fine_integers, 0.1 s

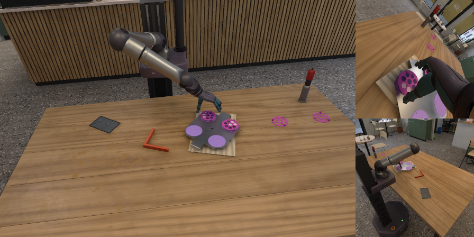R 397 247 74, 3 4 -100, -7 100 3, 96, tips 15 -9 124, 21 103 125, 4 103 125, -13 104 122, -28 99 105. Base. Camera 1452 13 877, -78 5 -62, 10 99 -4
39686,24732,7448,-1059,31039,528,9600,1524,-942,12390,2077,10283,12519,370,10347,12530,-1271,10363,12153,-2765,9929,10497,0,0,0

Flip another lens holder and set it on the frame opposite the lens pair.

39633,24772,8585,-1057,31044,528,9600,1539,-876,12453,2072,10277,12523,377,10411,12522,-1264,10301,12146,-2839,10220,10329,0,4,0
